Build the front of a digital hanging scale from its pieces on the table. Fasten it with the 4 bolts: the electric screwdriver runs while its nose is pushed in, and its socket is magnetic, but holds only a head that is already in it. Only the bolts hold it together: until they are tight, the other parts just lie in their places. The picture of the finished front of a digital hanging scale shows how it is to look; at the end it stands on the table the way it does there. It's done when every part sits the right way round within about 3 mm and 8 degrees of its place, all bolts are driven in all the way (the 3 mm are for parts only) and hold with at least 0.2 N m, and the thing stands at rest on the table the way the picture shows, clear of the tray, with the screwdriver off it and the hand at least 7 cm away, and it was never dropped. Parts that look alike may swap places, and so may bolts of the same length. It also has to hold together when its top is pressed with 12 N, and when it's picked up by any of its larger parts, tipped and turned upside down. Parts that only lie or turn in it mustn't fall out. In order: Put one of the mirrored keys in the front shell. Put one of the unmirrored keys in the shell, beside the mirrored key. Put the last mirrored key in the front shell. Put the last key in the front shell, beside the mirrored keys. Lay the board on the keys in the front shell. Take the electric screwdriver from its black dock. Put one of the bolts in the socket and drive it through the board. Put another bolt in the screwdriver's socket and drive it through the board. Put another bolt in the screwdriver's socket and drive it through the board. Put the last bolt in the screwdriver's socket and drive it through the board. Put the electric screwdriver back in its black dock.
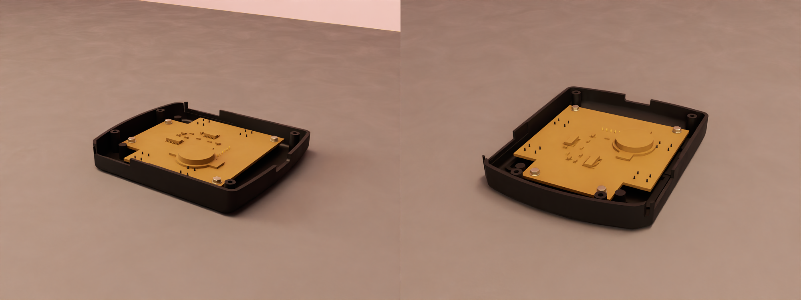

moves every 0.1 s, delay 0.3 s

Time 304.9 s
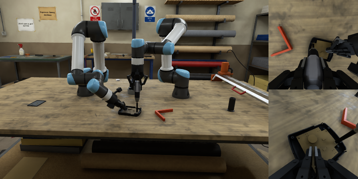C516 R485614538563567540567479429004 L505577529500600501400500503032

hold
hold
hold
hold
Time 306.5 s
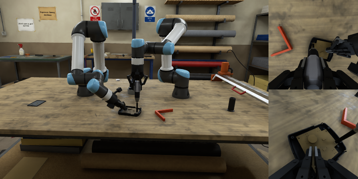C516 R485614537563567540567479429004 L505577529500600501400500503032

hold
hold
L500506501
hold
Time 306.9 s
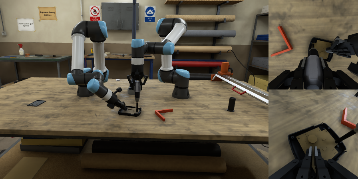C516 R485614537563567540567479429004 L505577529500600501400500503032

hold
hold
hold
hold
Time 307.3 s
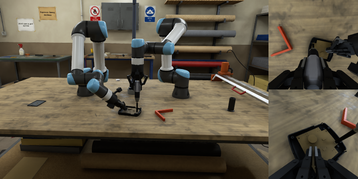C516 R485614537563567540567479429004 L505577529500600500400500503032

L500505500
hold
L500506500
hold
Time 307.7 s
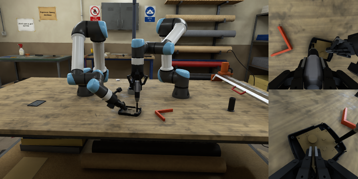C516 R485614537563567540567479429004 L505577529500600500400500503032

hold
hold
hold
hold
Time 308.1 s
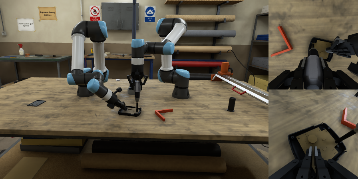C516 R485614537563567540567479429004 L505577529500600501400500503032

hold
hold
hold
hold
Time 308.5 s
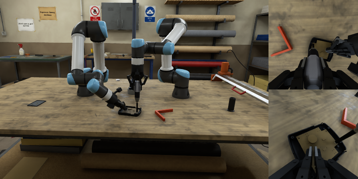C516 R485614537563567540567479429004 L505577529500600501400500503032

hold
hold
hold
L500505501
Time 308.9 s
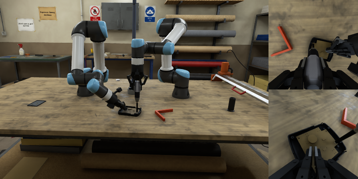C516 R485614537563567540567479429004 L505577529500600501400500503032

hold
hold
L500506500
hold
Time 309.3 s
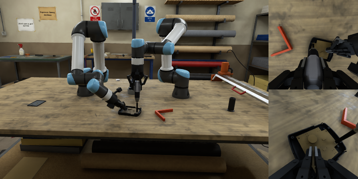C516 R485614537563567540567479429004 L505577529500600501400500503032

hold
hold
hold
L500505501
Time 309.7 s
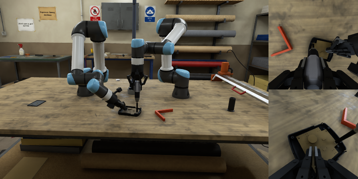C516 R485614537563567540567479429004 L505577529500600501400500503032

hold
hold
L500506500
hold
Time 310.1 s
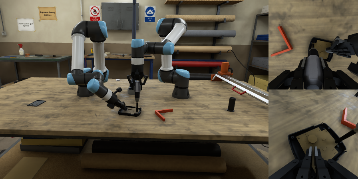C516 R485614537563567540567479429004 L505577529500600500400500503032

hold
hold
hold
L500505501
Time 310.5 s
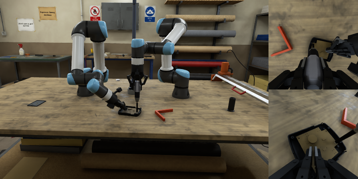C516 R485614537563567540567479429004 L505577529500600501400500503032

hold
hold
L500506500
hold
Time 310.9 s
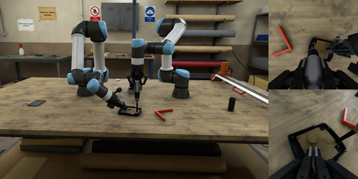C516 R485614537563567540567479429004 L505577529500600500400500503032

hold
hold
hold
hold
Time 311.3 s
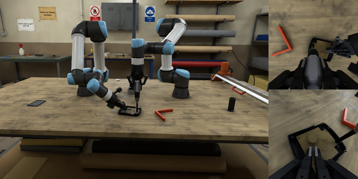C516 R485614537563567540567479429004 L505577529500600501400500503032

hold
hold
hold
hold
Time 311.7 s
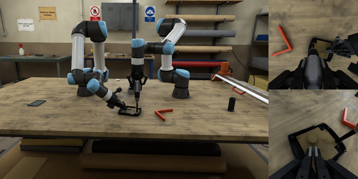C516 R485614537563567540567479429004 L505577529500600501400500503032

hold
hold
hold
L500505501
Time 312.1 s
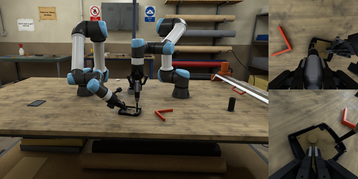C516 R485614537563567540567479429004 L505577529500600501400500503032

hold
hold
L500506500
hold
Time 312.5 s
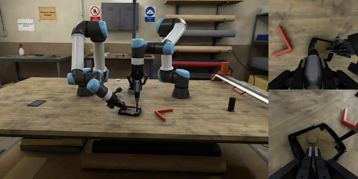C516 R485614537563567540567479429004 L505577529500600500400500503032

hold
hold
L500505501
hold
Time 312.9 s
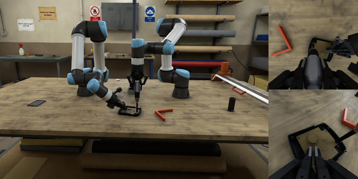C516 R485614537563567540567479429004 L505577529500600501400500503032

hold
L500506500
hold
hold
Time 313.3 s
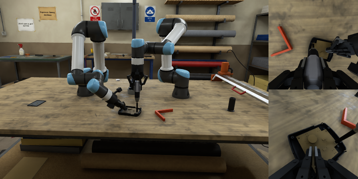C516 R485614537563567540567479429004 L505577529500600500400500503032

hold
L500505501
hold
hold
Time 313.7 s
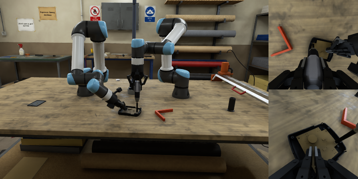C516 R485614537563567540567479429004 L505577529500600501400500503032

L500506500
hold
hold
hold
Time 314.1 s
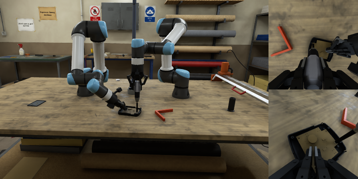C516 R485614537563567540567479429004 L505577529500600500400500503032

hold
hold
hold
hold
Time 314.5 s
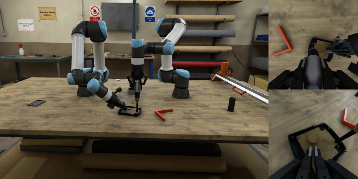C516 R485614537563567540567479429004 L505577529500600501400500503032

hold
hold
hold
hold
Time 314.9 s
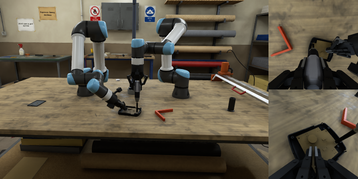C516 R485614537563567540567479429004 L505577529500600501400500503032

hold
hold
hold
L500505501
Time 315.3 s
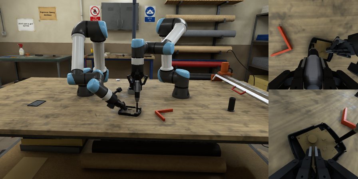C516 R485614537563567540567479429004 L505577529500600501400500503032

hold
hold
L500506500
hold
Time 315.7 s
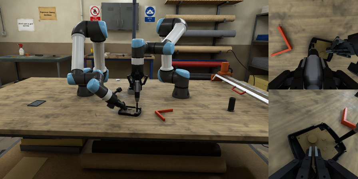C516 R485614537563567540567479429004 L505577529500600500400500503032

hold
hold
hold
hold
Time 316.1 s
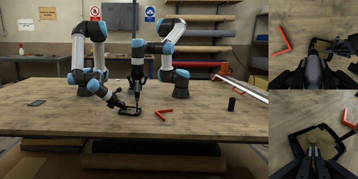C516 R485614537563567540567479429004 L505577529500600501400500503032

L500505501
hold
L500506500
hold
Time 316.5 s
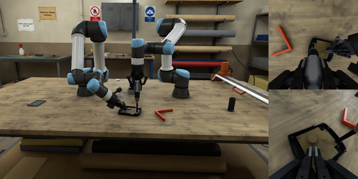C516 R485614537563567540567479429004 L505577529500600501400500503032

hold
hold
L500505501
hold
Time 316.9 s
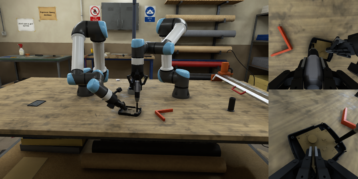C516 R485614537563567540567479429004 L505577529500600501400500503032

L500506500
hold
hold
hold
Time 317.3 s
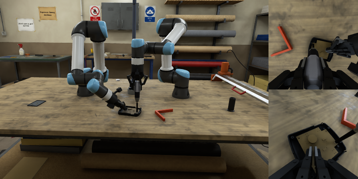C516 R485614537563567540567479429004 L505577529500600500400500503032

hold
L500505501
hold
L500506501
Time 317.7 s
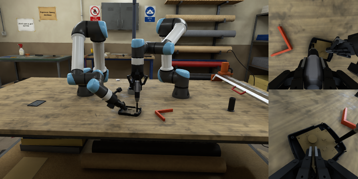C516 R485614537563567540567479429004 L505577529500600501400500503032

hold
hold
hold
hold
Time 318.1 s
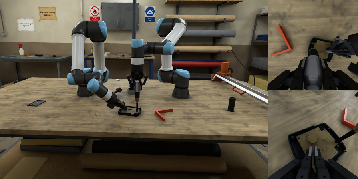C516 R485614537563567540567479429004 L505577529500600500400500503032

hold
hold
hold
hold
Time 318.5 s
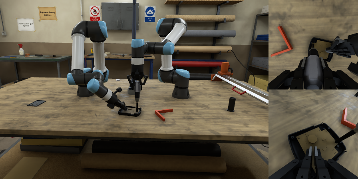C516 R485614537563567540567479429004 L505577529500600500400500503032

hold
hold
L500505500
hold
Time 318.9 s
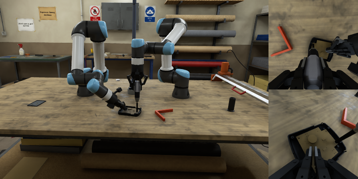C516 R485614537563567540567479429004 L505577529500600500400500503031

L500506500
hold
hold
hold
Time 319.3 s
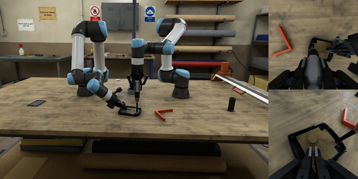C516 R485614537563567540567479429004 L505577529500600501400500503031

hold
hold
L500505501
hold
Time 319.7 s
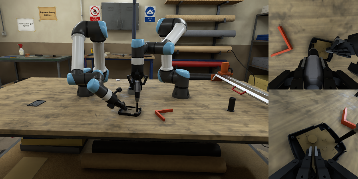C516 R485614537563567540567479429004 L505577529500600501400500503031

hold
L500506500
hold
hold
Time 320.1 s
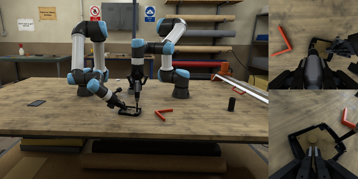C516 R485614537563567540567479429004 L505577529500600500400500503031

hold
hold
hold
L500505501
